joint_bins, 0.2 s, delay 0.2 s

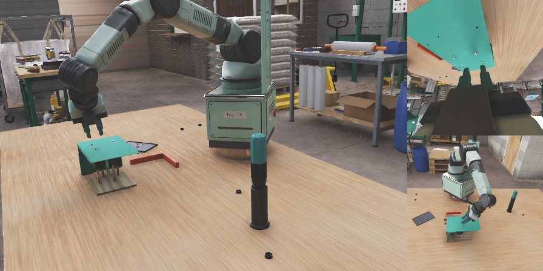R joints -56 60 6 69 -35 77 -50, 364 384 178, 25 -52 -82, 82 56 -10, 25. Camera -294 1335 479, 30 -91 -29, -95 -30 -5

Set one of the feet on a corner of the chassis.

123 108 137 166 126 103 134 67
